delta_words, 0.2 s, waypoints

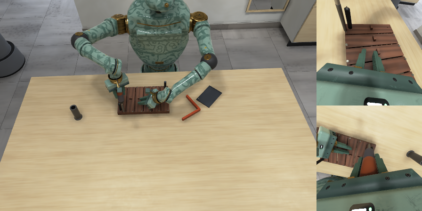R -219 994 777, 0 100 0, -85 0 -52, 34. L -119 1141 837, -76 60 26, 32 0 95, 20. Base. Camera 1190, -1 82 58, 100 1 0

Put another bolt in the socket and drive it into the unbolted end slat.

R down 2 near 2 tipaway 0 close 34 L right 0 B500500500
